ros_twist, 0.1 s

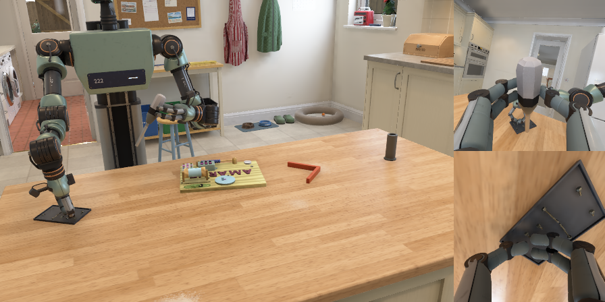R 611 -224 15, -12 13 -98, -97 -25 9, 2, tips 0 -9 127, 12 9 129, -12 9 129. L 498 96 295, 35 -89 29, -94 -31 17, 27, tips 0 21 144, 12 -23 146, -12 -23 146. Base. Camera 1845 -94 617, -89 29 -34, 32 95 -4

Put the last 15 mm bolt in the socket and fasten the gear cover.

right_twist: {linear: {x: 0.002, y: -0.003, z: -0.013}, angular: {x: 0.00, y: 0.00, z: 0.00}}
right_gripper: {position: 0.002}
right_thumb: {thumb_x: 0.000, thumb_y: -0.062, thumb_z: 0.038}
right_index: {index_x: 0.000, index_y: 0.034, index_z: 0.025}
right_middle: {middle_x: 0.000, middle_y: 0.044, middle_z: 0.025}
left_twist: {linear: {x: 0.000, y: 0.000, z: 0.000}, angular: {x: 0.00, y: 0.00, z: 0.00}}
left_gripper: {position: 0.013}
left_thumb: {thumb_x: 0.000, thumb_y: 0.000, thumb_z: 0.000}
left_index: {index_x: 0.000, index_y: 0.000, index_z: 0.000}
left_middle: {middle_x: 0.000, middle_y: 0.000, middle_z: 0.000}
cmd_vel: {linear: {x: 0.000, y: 0.000}, angular: {z: 0.00}}
